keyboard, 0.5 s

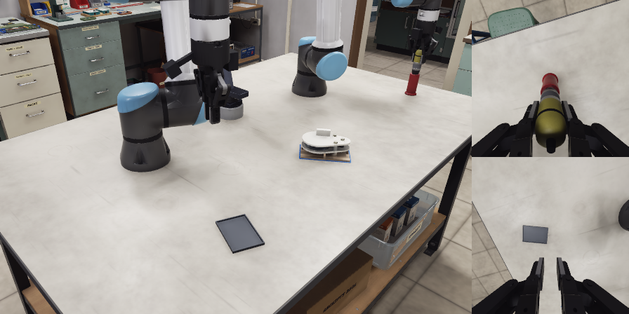R -48 337 790, 0 100 -1, -46 1 89, 18. L 749 469 1653, 2 100 1, 50 0 -86, 33. Camera 628, 0 50 87, 100 0 0

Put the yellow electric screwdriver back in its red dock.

L> a1 f2 z20
